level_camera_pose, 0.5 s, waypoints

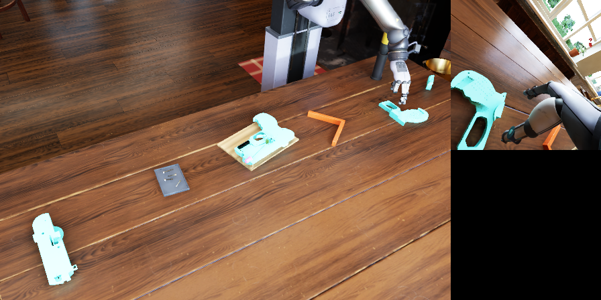R 607 788 1178, 0 100 0, 7 0 -100, 74, tips 12 -4 104, 20 82 106, 6 83 106, -9 34 55. Base. Camera 884, 1 67 74, 100 -1 0
R652697545500600500507500400074t500500500i500500500m500500500r500500500 B500500500

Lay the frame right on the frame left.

R665710543500600500490500400075i500504498
